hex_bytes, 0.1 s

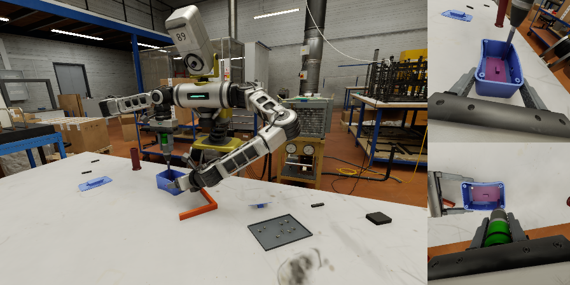R -208 244 792, 0 100 -1, -90 0 43, 35. L -151 364 718, -63 42 66, 73 0 69, 81. Base. Camera 406, -1 28 96, 100 5 0

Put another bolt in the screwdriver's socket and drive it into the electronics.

8018007A9800800800C6B8008008008008008005AF800800800
